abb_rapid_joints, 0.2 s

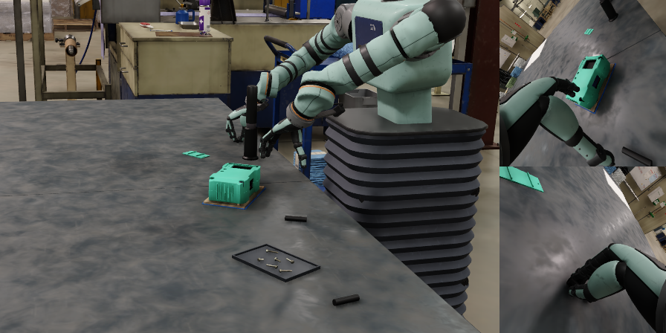R joints 5 68 -31 124 37 -80 105, 378 -361 13, 0 0 -100, 91 -42 0, 7, tips 12 25 106, 20 43 106, 6 45 105. L joints 81 94 -102 109 141 -33 -51, 432 330 130, 0 -1 -100, -51 86 -1, 81, tips 13 18 99, 18 -97 100, 4 -98 101. Torso joints 244. Base. Camera 910 1851 566, -24 -93 -27, -97 25 3
T_ROB_R: MoveAbsJ [4.7,68.0,-31.1,124.0,37.5,-80.3,104.8], vmax, fine, tool0;
T_ROB_R: g_MoveTo 6.6;
T_ROB_R: Set_thumb [11.6,24.8,105.6];
T_ROB_R: Set_index [19.6,43.3,105.8];
T_ROB_R: Set_middle [5.8,44.8,104.7];
T_ROB_L: MoveAbsJ [81.0,93.8,-101.6,109.1,140.5,-33.1,-51.4], vmax, fine, tool0;
T_ROB_L: g_MoveTo 80.6;
T_ROB_L: Set_thumb [12.8,18.2,98.8];
T_ROB_L: Set_index [17.8,-97.3,99.6];
T_ROB_L: Set_middle [3.7,-97.6,100.7];
Set_torso [243.6];
Set_base [0.0,0.0,0.0];

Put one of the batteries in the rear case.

T_ROB_R: MoveAbsJ [4.7,67.9,-31.3,123.6,37.0,-80.0,104.6], vmax, fine, tool0;
T_ROB_R: g_MoveTo 0.0;
T_ROB_R: Set_thumb [14.0,40.8,101.3];
T_ROB_R: Set_index [18.8,40.0,104.1];
T_ROB_R: Set_middle [5.4,41.8,103.1];
T_ROB_L: MoveAbsJ [81.1,93.8,-101.6,109.1,140.5,-33.1,-51.2], vmax, fine, tool0;
T_ROB_L: Set_thumb [12.9,18.2,98.8];
T_ROB_L: Set_index [17.8,-97.5,99.2];
